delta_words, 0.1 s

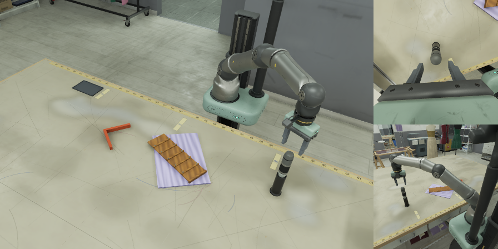R 421 765 809, 0 100 0, -64 0 77, 62. Base. Camera 1030, 3 65 76, 100 -5 0

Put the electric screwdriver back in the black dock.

done
